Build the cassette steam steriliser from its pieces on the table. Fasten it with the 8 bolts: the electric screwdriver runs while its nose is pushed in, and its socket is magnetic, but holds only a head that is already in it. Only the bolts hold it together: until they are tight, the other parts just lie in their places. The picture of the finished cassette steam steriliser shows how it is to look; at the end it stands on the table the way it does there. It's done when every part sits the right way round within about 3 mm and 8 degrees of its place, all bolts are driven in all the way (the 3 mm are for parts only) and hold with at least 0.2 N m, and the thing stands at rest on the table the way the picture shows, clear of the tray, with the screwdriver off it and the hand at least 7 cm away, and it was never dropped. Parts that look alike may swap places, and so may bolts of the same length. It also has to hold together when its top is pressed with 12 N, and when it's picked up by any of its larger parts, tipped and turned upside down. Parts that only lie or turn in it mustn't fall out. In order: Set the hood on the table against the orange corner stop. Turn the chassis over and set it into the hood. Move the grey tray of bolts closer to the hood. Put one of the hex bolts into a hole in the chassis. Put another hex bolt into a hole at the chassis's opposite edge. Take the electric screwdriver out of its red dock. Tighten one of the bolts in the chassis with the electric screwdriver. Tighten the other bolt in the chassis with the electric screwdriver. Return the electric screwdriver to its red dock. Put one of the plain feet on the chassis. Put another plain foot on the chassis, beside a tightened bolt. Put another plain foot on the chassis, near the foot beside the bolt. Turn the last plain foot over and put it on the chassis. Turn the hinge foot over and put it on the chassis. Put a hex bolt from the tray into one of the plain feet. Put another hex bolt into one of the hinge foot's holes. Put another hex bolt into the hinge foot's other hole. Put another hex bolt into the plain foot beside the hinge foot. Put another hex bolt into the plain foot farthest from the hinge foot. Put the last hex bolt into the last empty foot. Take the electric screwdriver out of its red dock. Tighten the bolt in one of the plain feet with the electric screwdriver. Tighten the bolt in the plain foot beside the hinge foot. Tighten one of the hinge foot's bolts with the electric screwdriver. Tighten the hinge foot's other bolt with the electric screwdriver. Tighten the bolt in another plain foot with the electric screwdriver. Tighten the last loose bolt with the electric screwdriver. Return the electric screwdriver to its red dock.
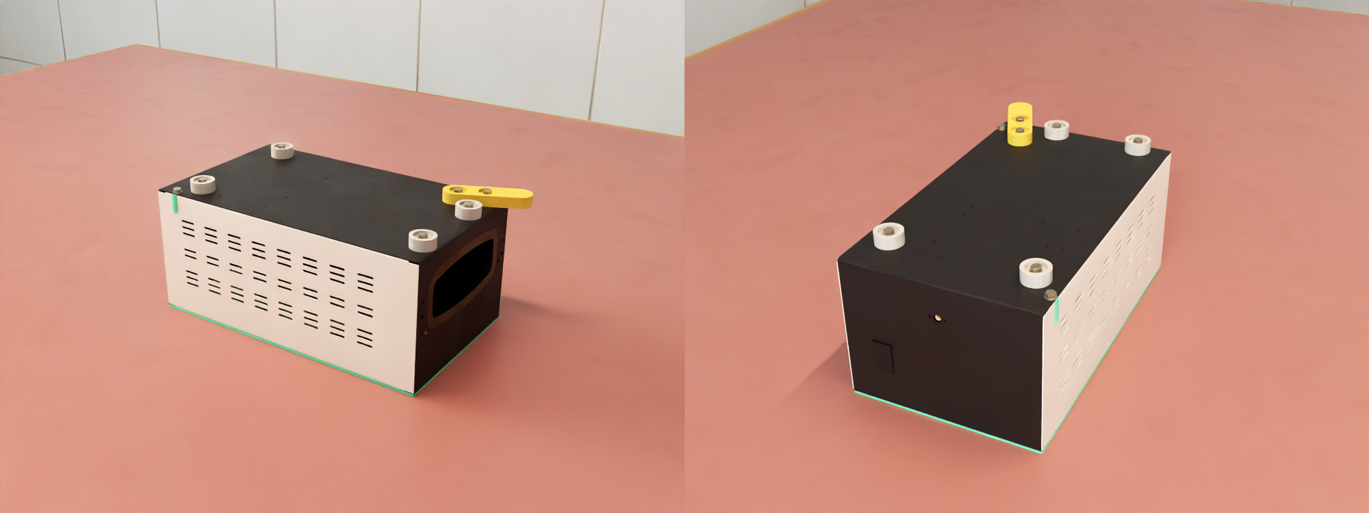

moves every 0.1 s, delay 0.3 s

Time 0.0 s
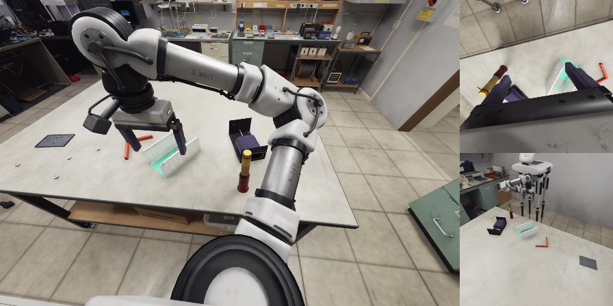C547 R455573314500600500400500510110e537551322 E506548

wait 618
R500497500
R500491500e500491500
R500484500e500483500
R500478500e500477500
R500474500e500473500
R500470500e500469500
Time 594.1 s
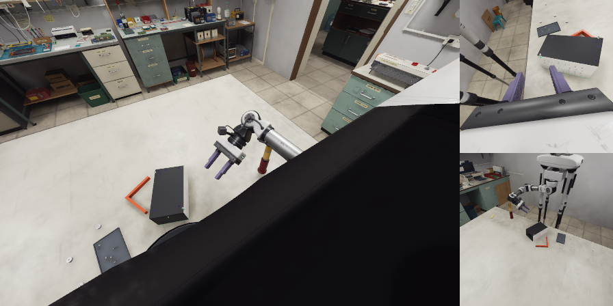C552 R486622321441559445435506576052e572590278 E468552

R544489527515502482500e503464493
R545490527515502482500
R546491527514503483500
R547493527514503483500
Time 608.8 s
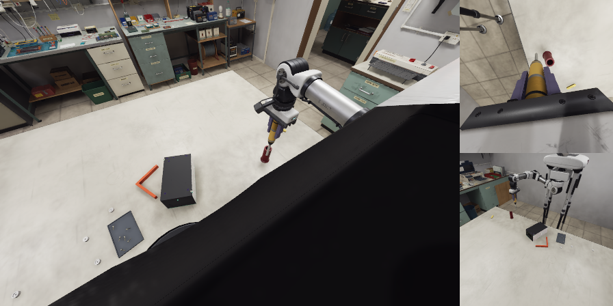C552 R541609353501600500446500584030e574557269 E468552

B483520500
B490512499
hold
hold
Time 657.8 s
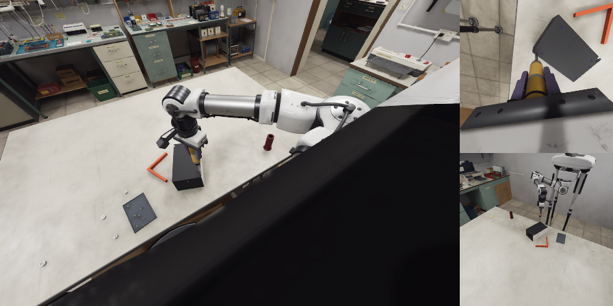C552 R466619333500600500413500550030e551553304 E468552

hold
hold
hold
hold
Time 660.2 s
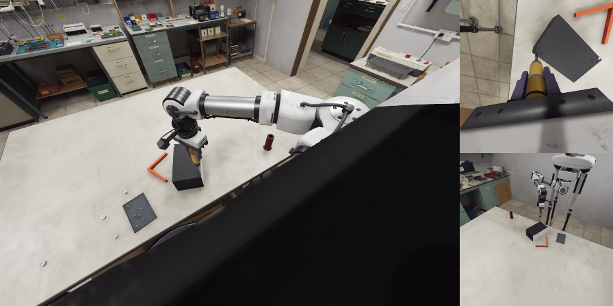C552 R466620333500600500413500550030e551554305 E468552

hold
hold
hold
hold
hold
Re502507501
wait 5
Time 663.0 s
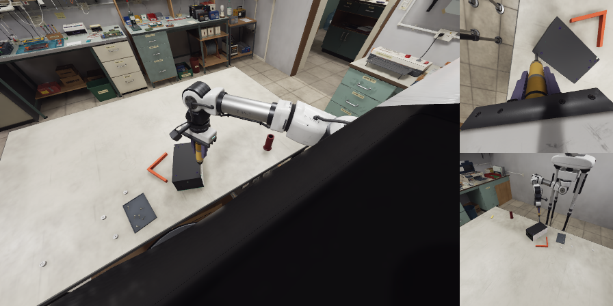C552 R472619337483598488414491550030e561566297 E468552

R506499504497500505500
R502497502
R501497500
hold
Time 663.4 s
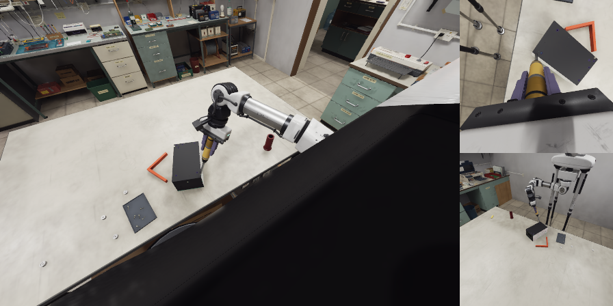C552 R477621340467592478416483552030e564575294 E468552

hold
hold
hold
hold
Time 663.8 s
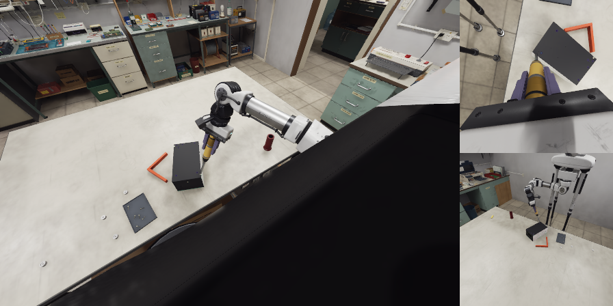C552 R478620341467591477416482552030e564575293 E468552

R500499500
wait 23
R500498500
R501497501
R503494502500501500500
R510490506500504499500
R518486511500507497500
R527484518500511495500
R534484523501513494500
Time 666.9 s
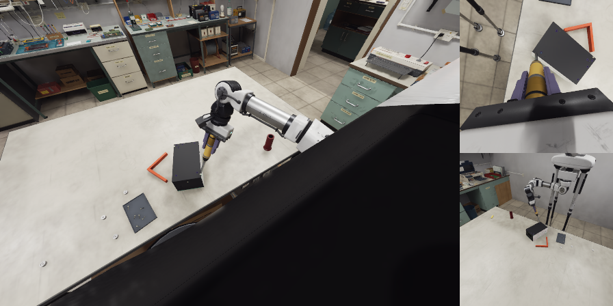C552 R479618341466592478417482553030e565573293 E468552

R540486526501515494500
R543489527501516493500
R544492528501516493500
R544494528500515493500
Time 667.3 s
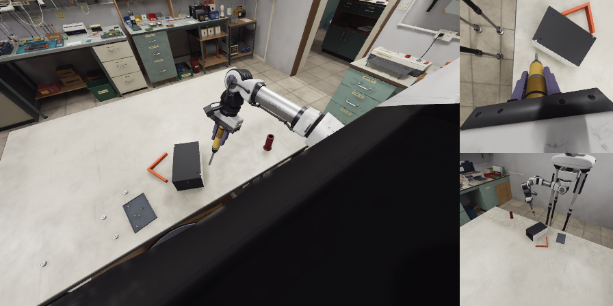C552 R493612351470594485428488568030e566567289 E468552

R545496529500515493500
R545497529501516493500e496487501
R545497528501516493500
R544497528501516492500
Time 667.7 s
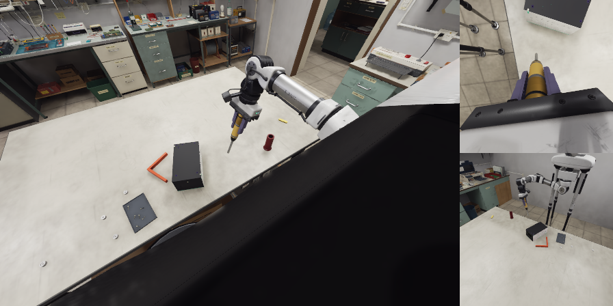C552 R510609362477597490442494582030e566562288 E468552

R544499528501516492500
R544501528501516493500
R545503528501516493500
R544504527501515493500
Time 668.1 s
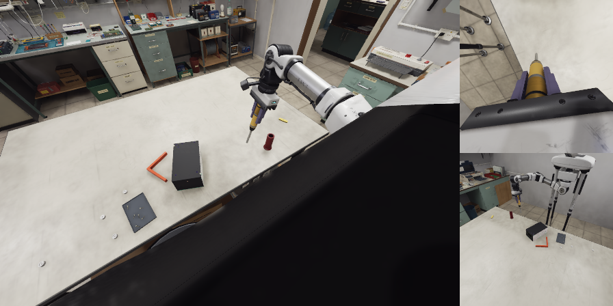C552 R529607374485599496463498593030e563557291 E468552

R540505524501513493500
R532506520501511494500
R522505514501508496500
R512503509500505497500
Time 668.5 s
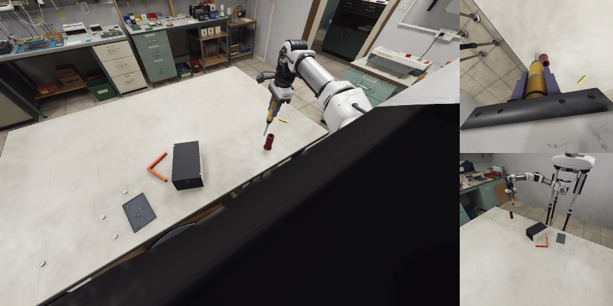C552 R548608386494600499486500599030e559557297 E468552

R505501504
hold
R500499500
hold
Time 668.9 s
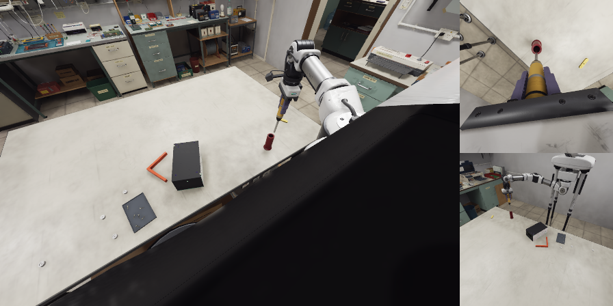C552 R557610391500600500496500600030e556558301 E468552

hold
hold
hold
hold
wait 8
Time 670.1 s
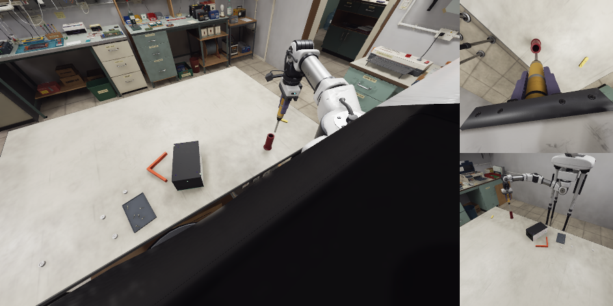C552 R557610391500600500496500600030e556558301 E468552

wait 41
R499500500
R498501500
R497503500
R495505500
R494509500
R493513500
R495517500
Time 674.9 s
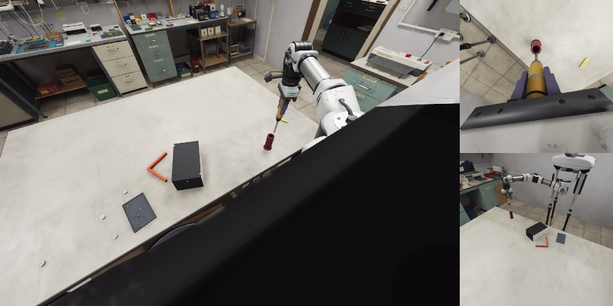C552 R555612391500600500496500600030e556559301 E468552

R497522500
R499525500
R499526500
R500525500
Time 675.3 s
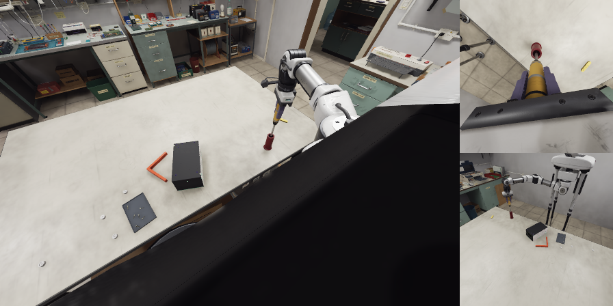C552 R553620391500600500496500600030e557562301 E468552

R500522500
R500517500
R500511499
R499505499
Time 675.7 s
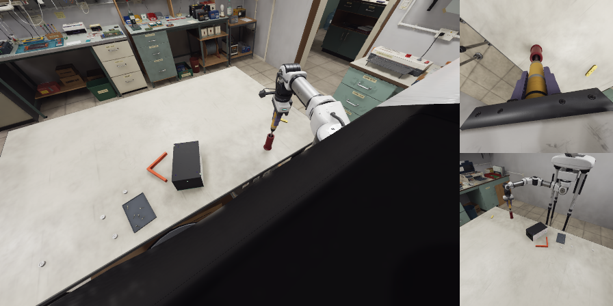C552 R553631391500600500496500600030e557567301 E468552

R500501500
hold
R500499500
hold
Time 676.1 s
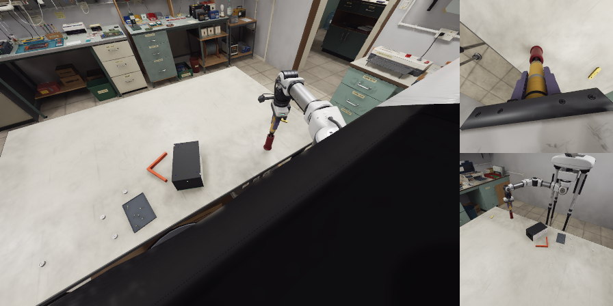C552 R553634391500600500496500600030e558569301 E468552

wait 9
R500500500
R500501500
R500502500
R500503499
R500504499
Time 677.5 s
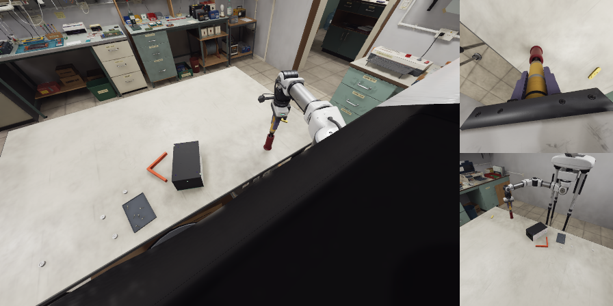C552 R553635391500600500496500600030e558569301 E468552

R500505500
R500505500
R500504500
R500504500
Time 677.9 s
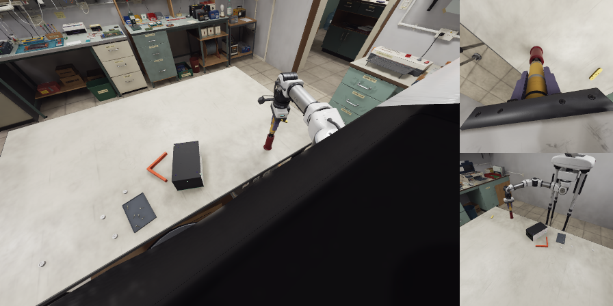C552 R553637391500600500496500600030e558570301 E468552

R500504500
R500504500
R500503499
R499502499
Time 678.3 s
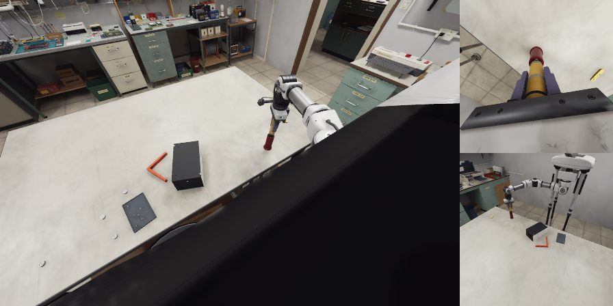C552 R553639391500600500496500600030e558571302 E468552

R500502500
R500503500
R500503500
R500503500
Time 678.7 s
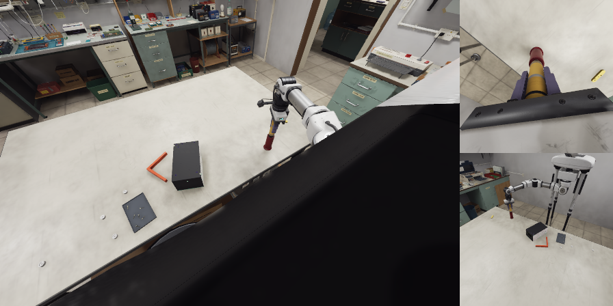C552 R553640391500600500496500600030e558572302 E468552

R500499500
hold
hold
hold
hold
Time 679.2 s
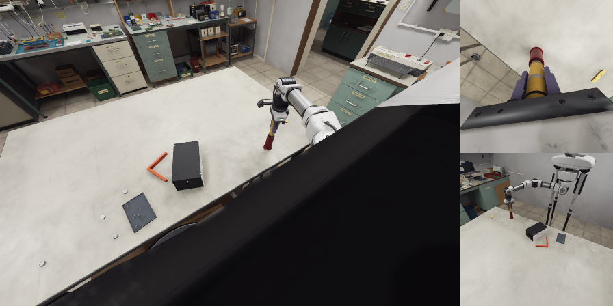C552 R553640391500600500496500600030e558572302 E468552

hold
hold
hold
hold
hold
hold
R500500500500500500522
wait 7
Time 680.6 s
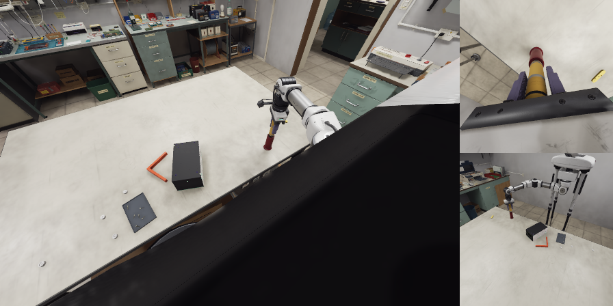C552 R553640391500600500496500600052e558572302 E468552

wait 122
R500496500
R500492499
R500483499
R499476500
R500469500
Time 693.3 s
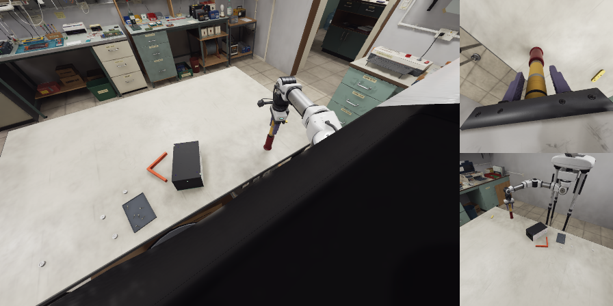C552 R553638391500600500496500600052e558571301 E468552

R500466500
R500464499
R497465498500499500478
R489471493500497500500
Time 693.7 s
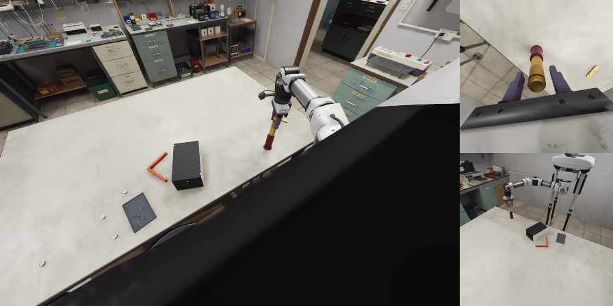C552 R553626391500600500496500600052e558565301 E468552

R481480487500496500500
R471489480500494500500
R462497474500492500500
R458502471500491501500
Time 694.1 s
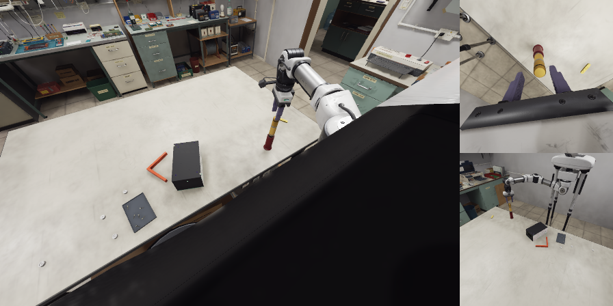C552 R549614388500600500493500600051e558558298 E468552

R456503470499491501500
R455504470499491501500
R454504470500491500500
R455504470500491500500
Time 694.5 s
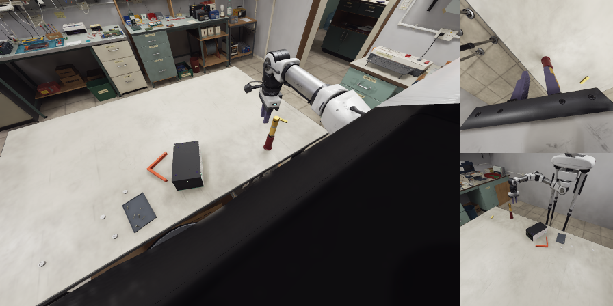C552 R531614376500600501480499598030e563556291 E468552

R455504470499490501500
R456505470499490501500
R456505470500491500500
R455505470500491500500
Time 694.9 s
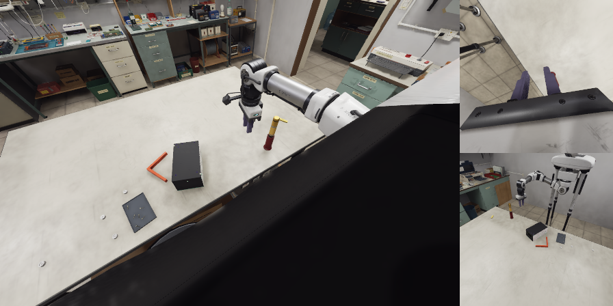C552 R512615363500600501466500594030e564554289 E468552

R454506470499490501500
R454507471499490501500
R455507471500491500500
R456507470500491500500
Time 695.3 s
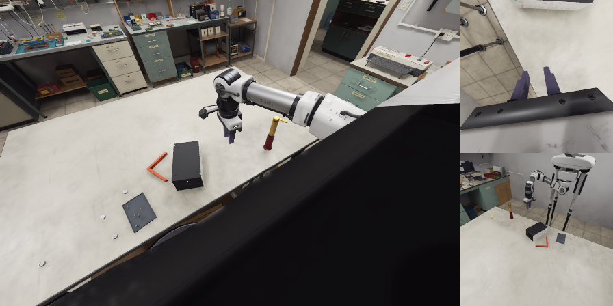C552 R493618350500600501453500588030e562553292 E468552

R456507469500490501500
R456507470499490501500
R456508470499491500500
R455509470500491500500
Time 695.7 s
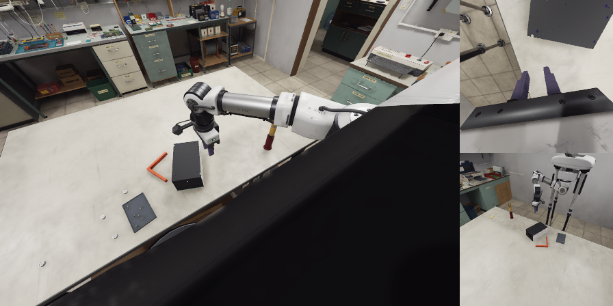C552 R473621337500600501441499581030e556553300 E468552

R456510470500491500500
R456510471500490501500
R456510471500490501500
R456511471500491500500
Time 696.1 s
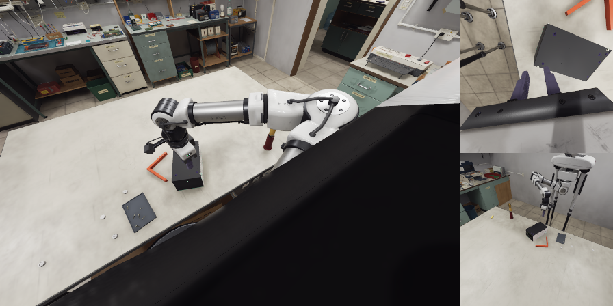C552 R454625324500600501431500572030e543552311 E468552

R457513471500491500500
R458514471499490501500
R458515471499490501500
R458517472500491500500
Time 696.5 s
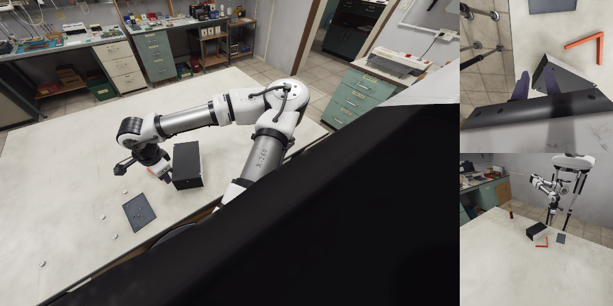C552 R436630311500600501421500561030e523554323 E468552

R458518472500491500500
R458520472500491500500
R459521472500491501500
R461523473500490501500
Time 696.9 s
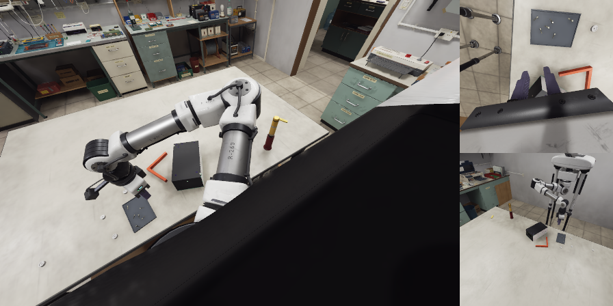C552 R417637299500600500413500550030e500558330 E468552

R462526474500490501500
R464529475500491500500
R466532476500491500500
R471532480500491501500
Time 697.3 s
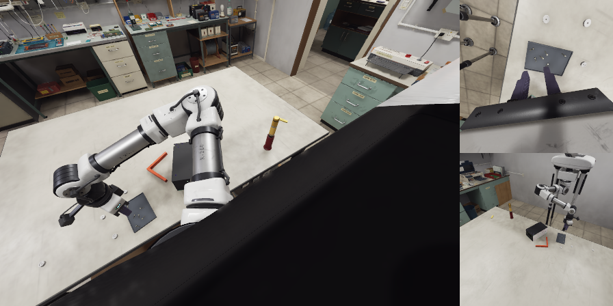C552 R398649286500600500406500535030e476565331 E468552

R476529483500492501500
R483522488500495501500
R489514493500497501500
R496507497
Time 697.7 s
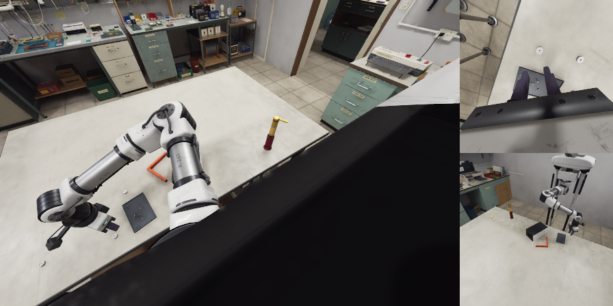C552 R388661278500600500403500524030e459574327 E468552

R499502499
hold
hold
hold
